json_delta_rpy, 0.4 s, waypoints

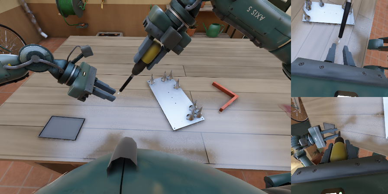R 418 -45 268, 0 60 -80, 1 -80 -60, 35. L 413 68 152, 0 -70 -72, -100 0 0, 22. Base. Camera 107 -10 471, 66 -8 -75, -13 -99 0

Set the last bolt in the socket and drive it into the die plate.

{"right": {"position": {"x": 53.8, "y": -53.4, "z": 4.2}, "rotation": {"roll": -9.2, "pitch": -0.1, "yaw": -0.2}, "grip": 0.01}, "left": {"position": {"x": -1.8, "y": 40.4, "z": 5.7}, "rotation": {"roll": 7.3, "pitch": -5.9, "yaw": -4.4}, "grip": 0.72}, "base": {"forward": 0.0, "left": -0.1, "turn_left": 0.0}}
